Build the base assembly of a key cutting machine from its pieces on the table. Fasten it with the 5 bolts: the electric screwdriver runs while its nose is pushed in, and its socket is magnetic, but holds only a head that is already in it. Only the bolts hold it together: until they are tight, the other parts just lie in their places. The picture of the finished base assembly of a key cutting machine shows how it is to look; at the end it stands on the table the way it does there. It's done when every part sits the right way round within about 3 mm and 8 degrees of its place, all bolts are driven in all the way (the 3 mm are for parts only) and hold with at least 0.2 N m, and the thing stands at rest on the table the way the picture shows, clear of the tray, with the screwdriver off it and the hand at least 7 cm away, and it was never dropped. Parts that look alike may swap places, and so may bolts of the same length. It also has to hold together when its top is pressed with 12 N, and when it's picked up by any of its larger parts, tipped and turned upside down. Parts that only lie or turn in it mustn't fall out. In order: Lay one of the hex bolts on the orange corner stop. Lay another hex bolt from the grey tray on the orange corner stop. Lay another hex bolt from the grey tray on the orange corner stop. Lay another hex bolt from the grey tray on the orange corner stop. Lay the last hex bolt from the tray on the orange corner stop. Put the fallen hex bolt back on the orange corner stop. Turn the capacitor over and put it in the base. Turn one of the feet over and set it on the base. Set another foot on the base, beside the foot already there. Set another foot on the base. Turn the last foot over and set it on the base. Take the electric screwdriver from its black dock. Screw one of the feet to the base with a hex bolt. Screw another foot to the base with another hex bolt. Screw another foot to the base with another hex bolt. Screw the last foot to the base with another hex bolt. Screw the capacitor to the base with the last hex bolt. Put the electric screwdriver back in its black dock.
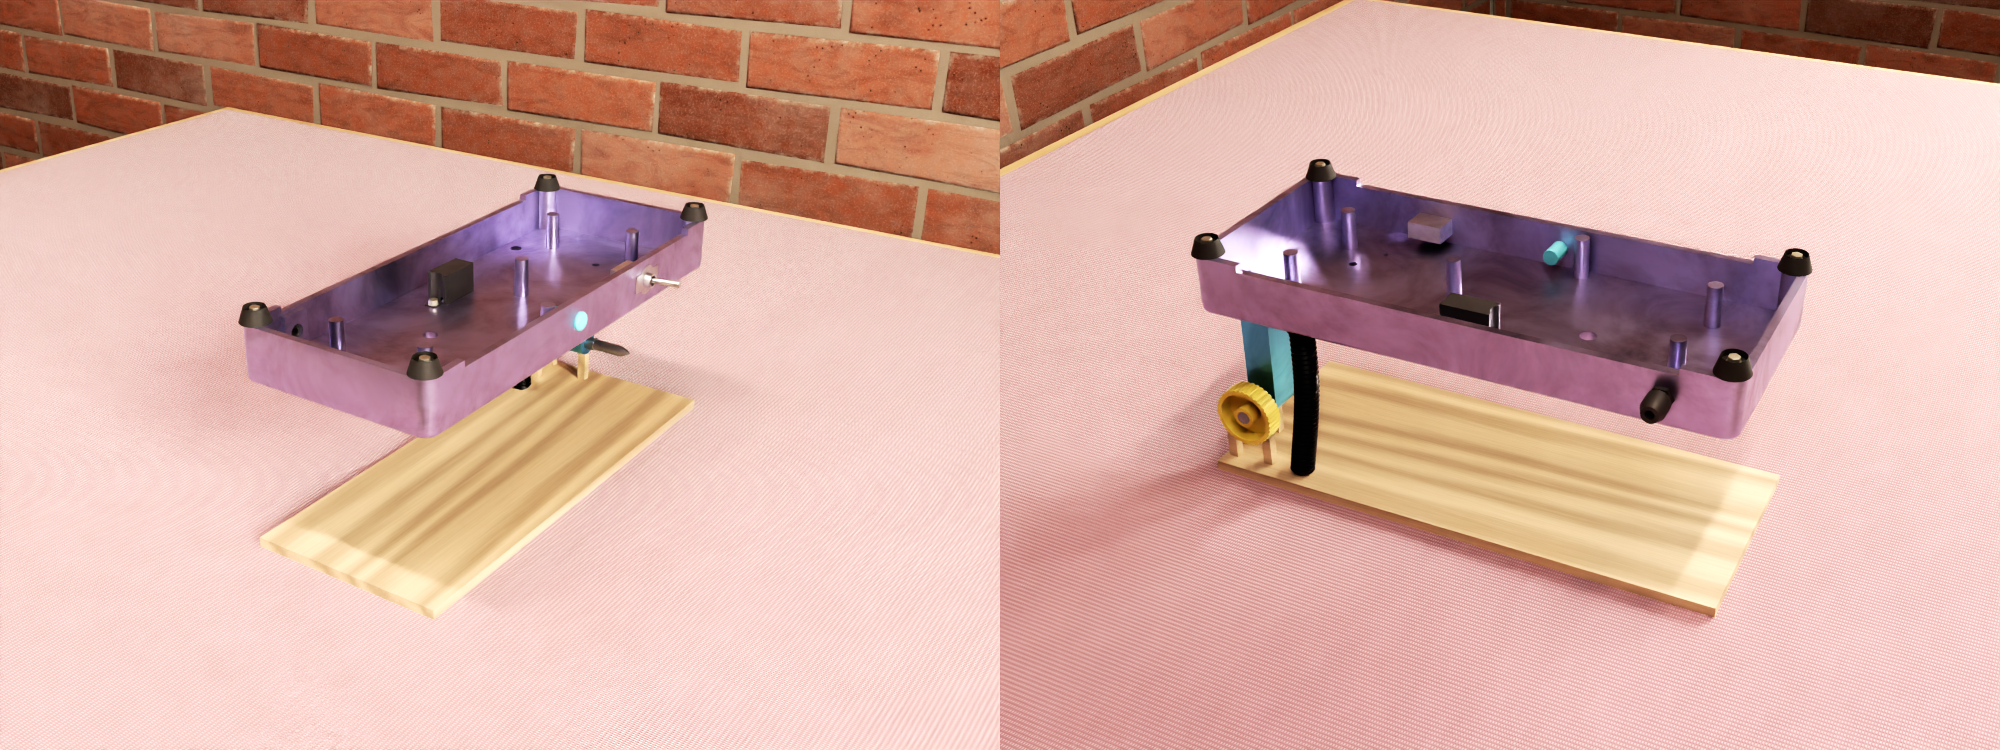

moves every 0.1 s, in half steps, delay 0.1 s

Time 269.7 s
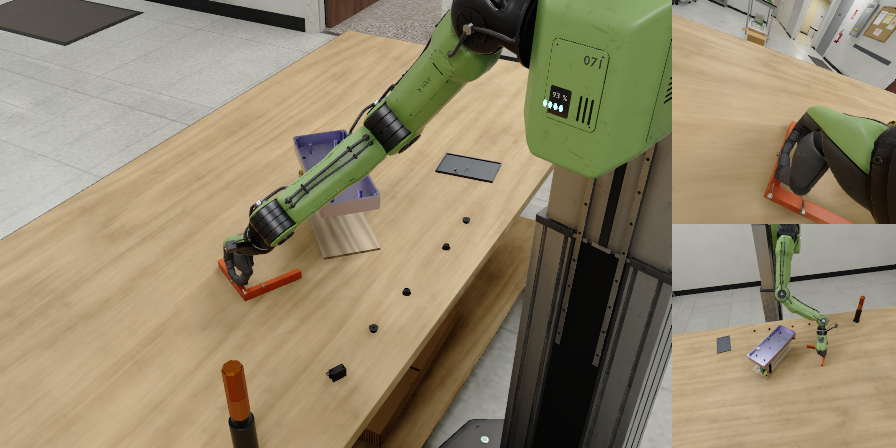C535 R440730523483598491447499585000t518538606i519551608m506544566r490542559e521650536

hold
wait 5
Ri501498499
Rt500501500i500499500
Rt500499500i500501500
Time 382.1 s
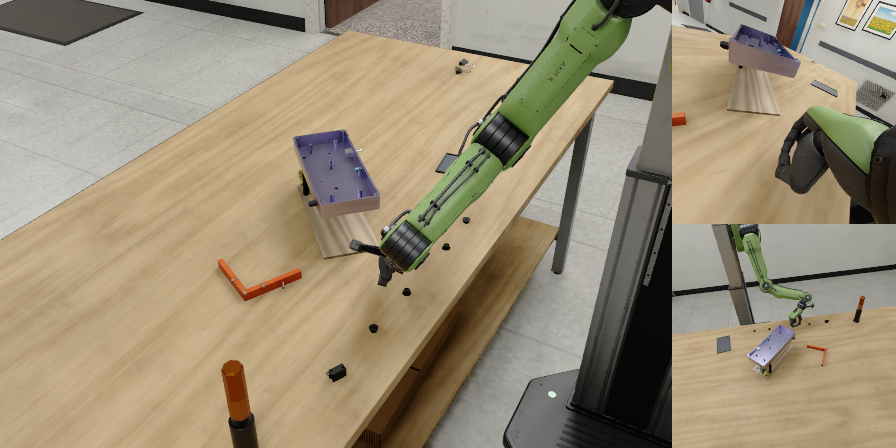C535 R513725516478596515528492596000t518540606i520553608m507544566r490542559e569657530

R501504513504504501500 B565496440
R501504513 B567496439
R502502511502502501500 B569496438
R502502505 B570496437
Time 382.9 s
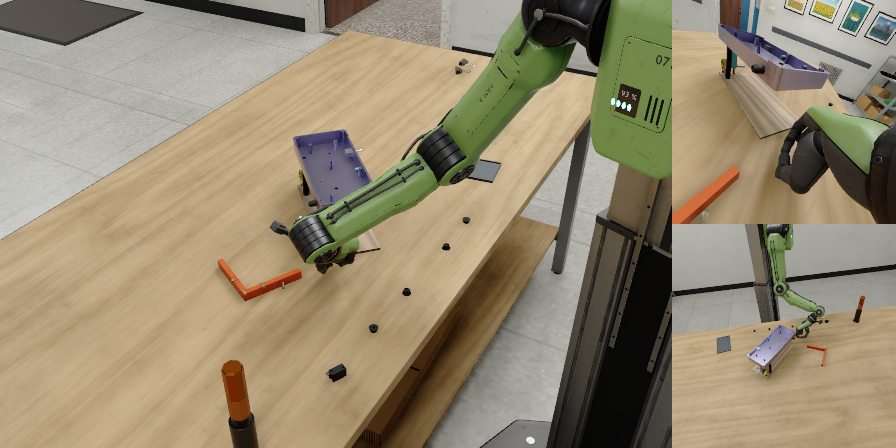C535 R486726529485596526563489577000t518540606i520553608m507544566r490542559e542657520

R496496494498498499500 B559497448
R495496492 B555497452
R492496488497498501500 B549497456
R492496488496496500500 B541498463
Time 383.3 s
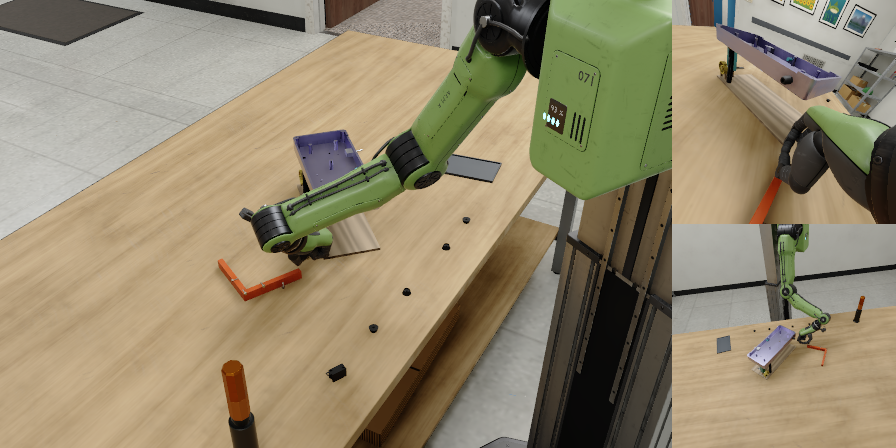C535 R474726535490596527575489566000t518540606i520553608m507544566r490542559e528657517

R490496486496496500500 B534498471
R490494486495496502500 B528499476
R489494483495496502500 B520499484
R486496480496494500500 B511499491
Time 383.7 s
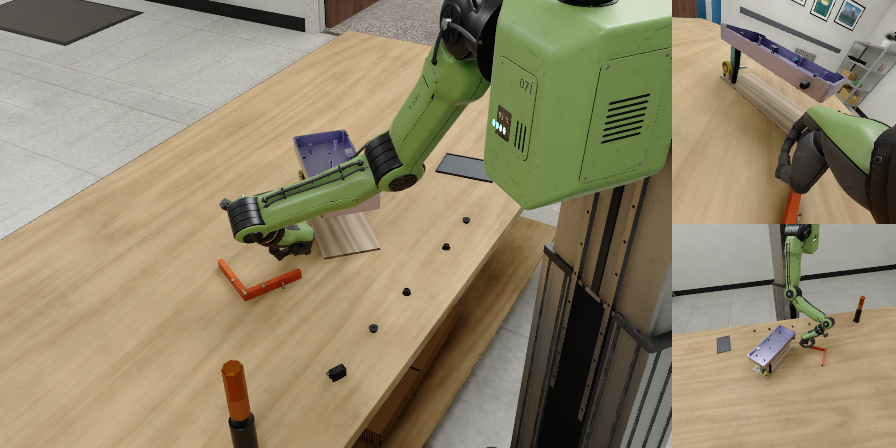C535 R466725537491597524579492560000t518540606i520553608m507544566r490542559e519657516

R487494482495494502500
R492494486495496502500
R495496490
hold
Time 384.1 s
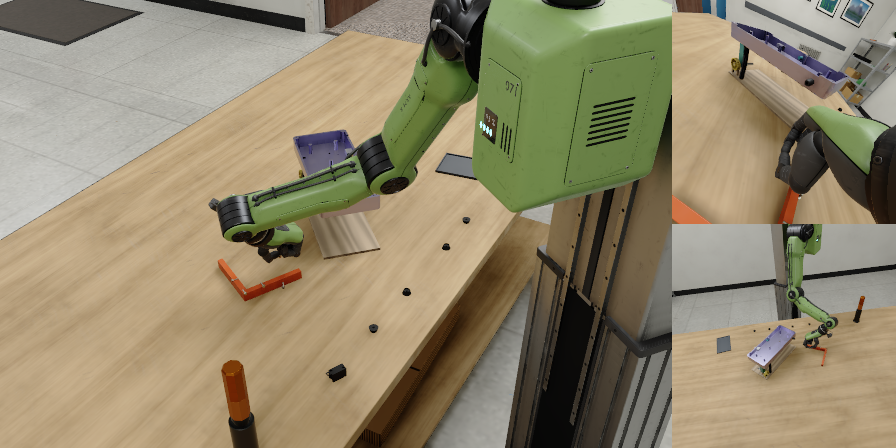C535 R461724534490597521578495562000t518540606i520553608m507544566r490542559e517657514

hold
R498500499
hold
R501500498
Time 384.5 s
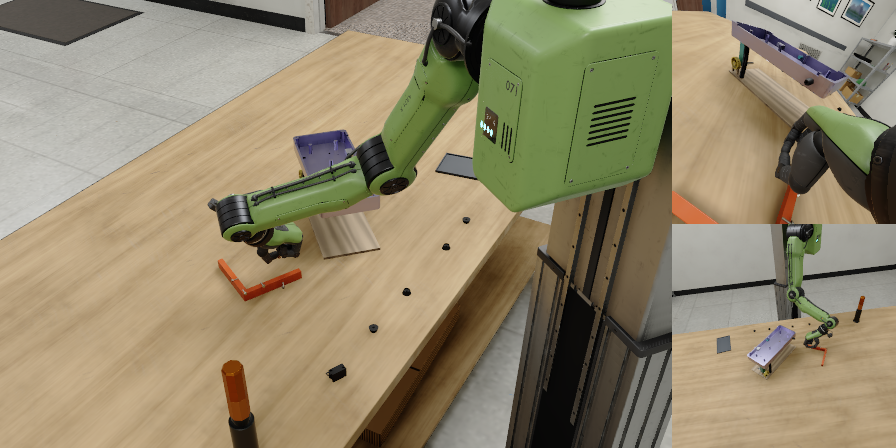C535 R461724533490597520578495562000t518540606i520553608m507544566r490542559e516657514

R499500497500498500500
hold
R500500500500500500500 B500500500
R502500501
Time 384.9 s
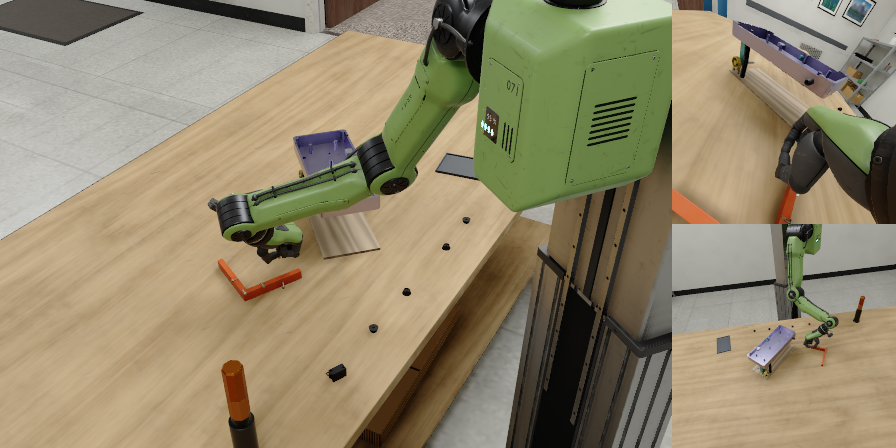C535 R461724533490598520578496563000t518540606i520553608m507544566r490542559e516657514

hold
R501500498500502500500
R501502481498504499500
R501502462497506501500
R504500455497506503500
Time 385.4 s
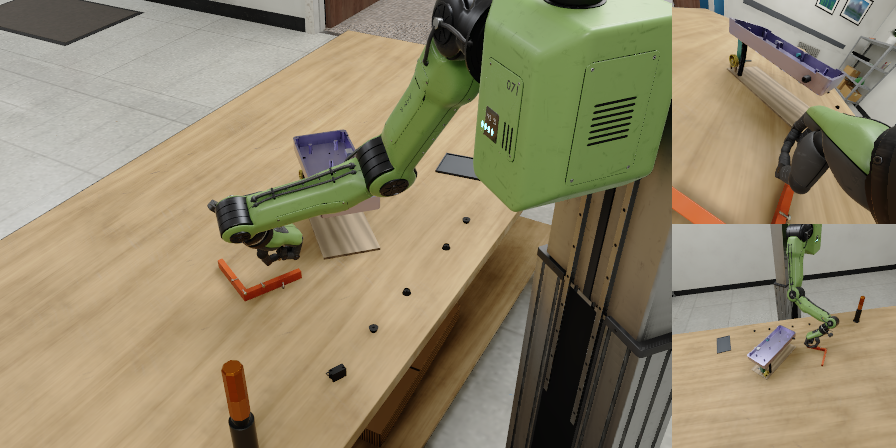C535 R461724531490598519579496561000t518540606i520553608m507544566r490542559e516657513

R503498456497506501500
R502498471498504499500
hold
hold
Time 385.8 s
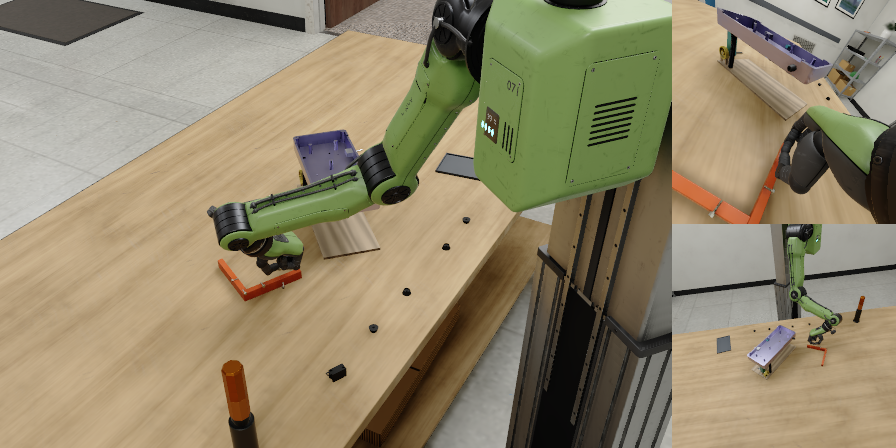C535 R462724523490598518581498558000t518540606i520553608m507544566r490542559e516659509

R500500500500500500500
hold
hold
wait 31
R500504500
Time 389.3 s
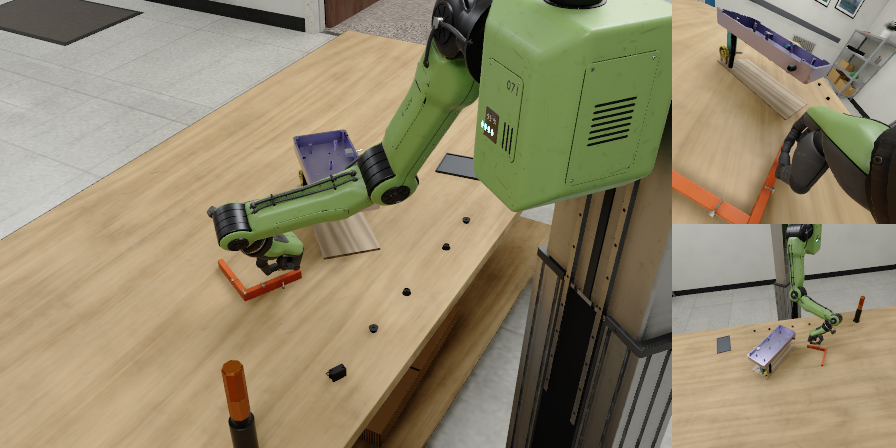C535 R462724523490598518581498558000t518540606i520553608m507544566r490542559e516659509

R503508499500502500500
R505510498
R503510497500504500500t501502499
R503510499
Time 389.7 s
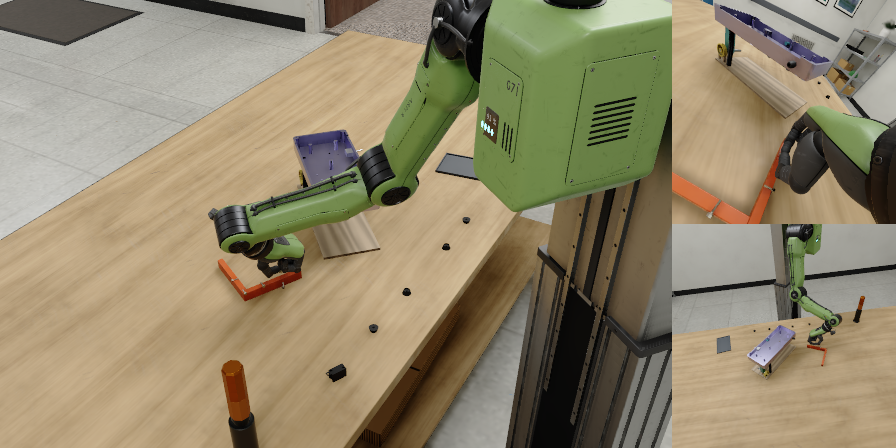C535 R462726523490598518582498557000t518540606i520553608m507544566r490542559e516659509

R503512499502504501500
R503512499t500502499
R503510499499502502500
R503510499500502500500
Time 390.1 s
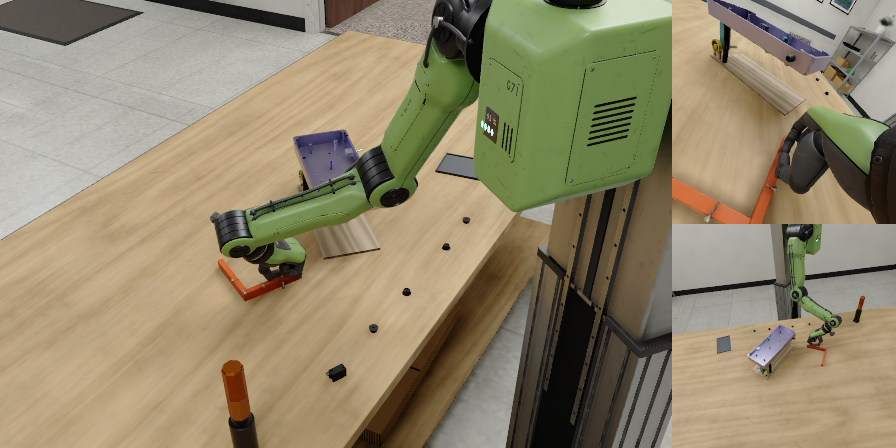C535 R463728523490598518584498555000t519540606i520553608m507544566r490542559e516659508

R503506499500502500500
R500502500
R500504500
R500504500
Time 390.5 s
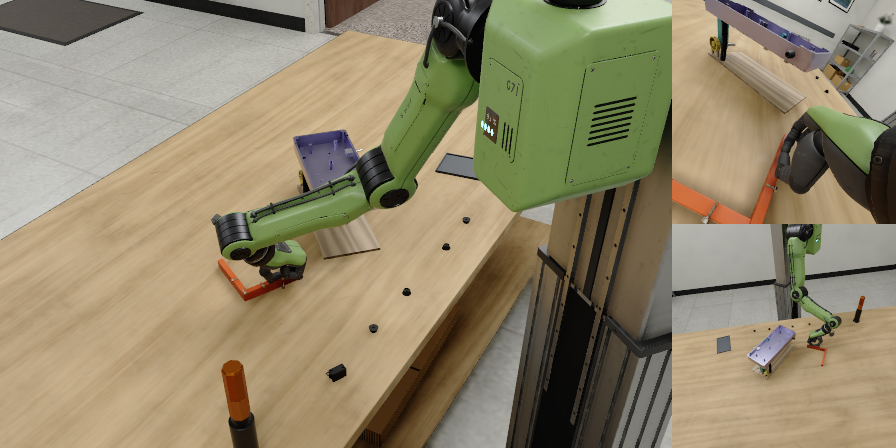C535 R463729523490598518584498554000t519540606i520553608m507544566r490542559e516659507

R500502500
R502502501
R502504501
hold
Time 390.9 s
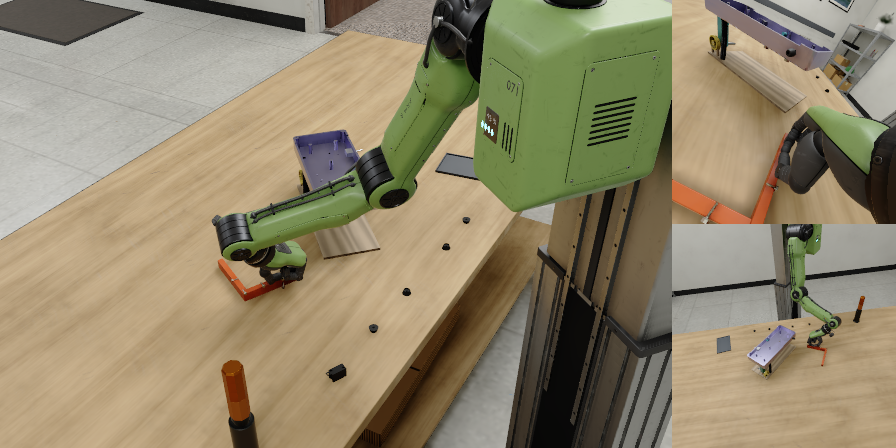C535 R463730523490598518584499554000t519540606i520553607m507544566r490542559e516659507

R500500500i500497499
hold
hold
hold
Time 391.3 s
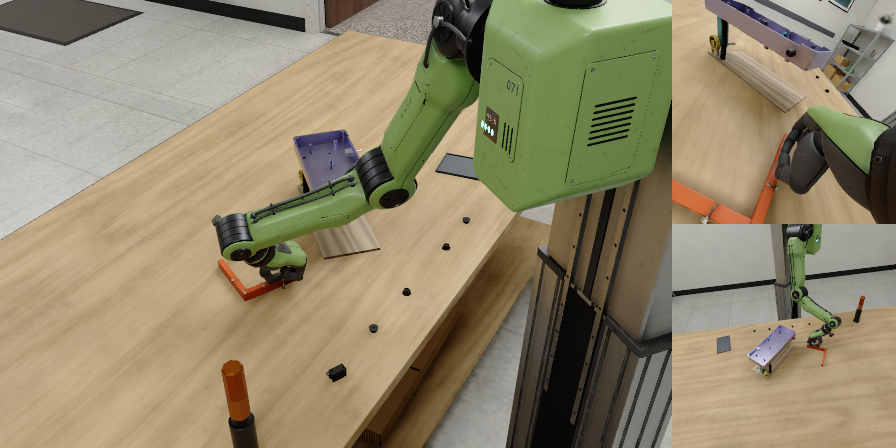C535 R463730523490598518584499554000t518540606i519552608m507544566r490542559e516659507

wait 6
R499502502
hold
R499502504
R498502506
R498502506
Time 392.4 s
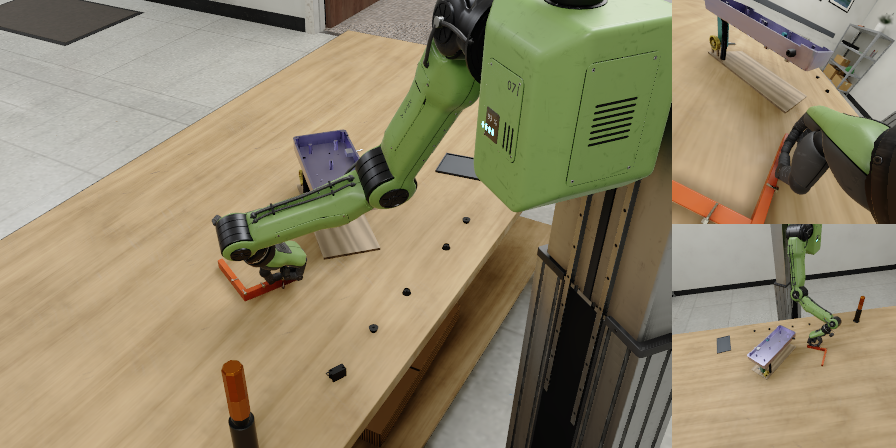C535 R463730523490598518584499554000t518540606i519552608m507544566r490542559e515659507

R499502504
hold
hold
hold
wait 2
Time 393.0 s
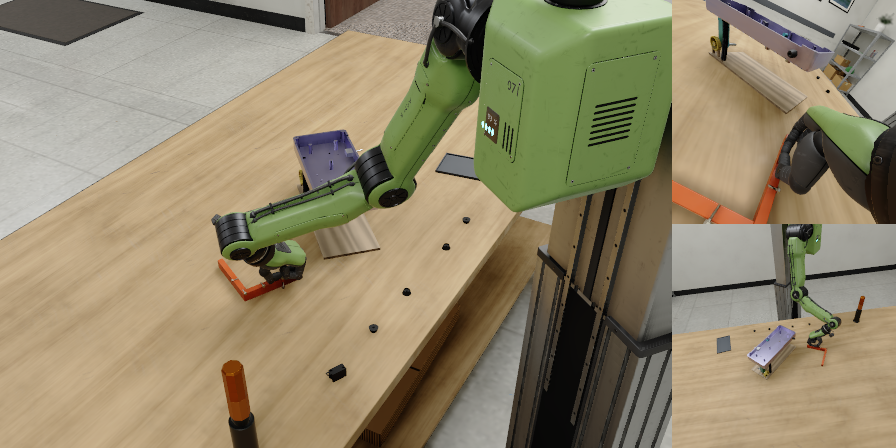C535 R463730524490598519584498554000t518540606i519552608m507544566r490542559e515659507

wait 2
Ri500498499
Rt500501500i500499500
Rt500499500i500501500
Rt500498500i500502500
Rt500496500i500504500
